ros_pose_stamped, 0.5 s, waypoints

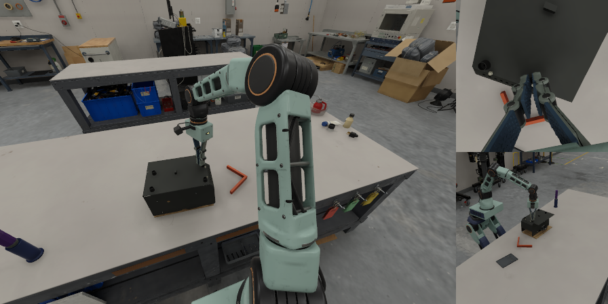R 546 46 188, -7 8 -99, 87 49 -2, 5. Base. Camera 0 108 691, 72 -25 -65, -32 -95 0
pose: {position: {x: 0.5462, y: 0.0460, z: 0.1877}, orientation: {x: -0.504, y: -0.862, z: -0.016, w: 0.050}}
gripper: {position: 0.0053}
base: {forward: 0.0000, left: 0.0000, turn_left: 0.000}

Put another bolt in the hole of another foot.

gripper: {position: 0.0203}
base: {forward: 0.0000, left: 0.0001, turn_left: 0.000}
